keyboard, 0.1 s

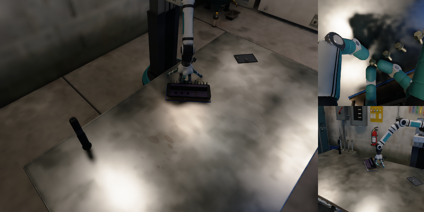R 160 973 1046, 0 100 4, -8 4 -100, 21, tips 0 -19 133, 113 -37 129, 10 15 132, -11 15 132, -113 -37 129. Base. Camera 973, -1 76 65, 100 1 0

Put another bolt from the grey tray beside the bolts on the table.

> r5 w1
